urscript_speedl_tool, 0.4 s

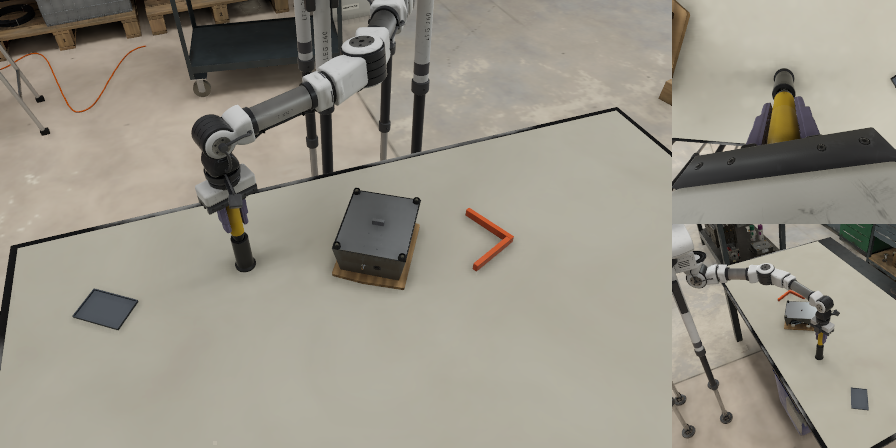R -244 814 807, 0 100 1, -80 1 -60, 30. Base. Camera 954, -3 72 70, 100 4 0

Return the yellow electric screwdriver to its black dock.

speedl(in_tool([-0.001, -0.001, 0.011, 0.00, 0.00, 0.00]), a=5)
rq_move(208)
set_base([0.000, 0.000, 0.000])
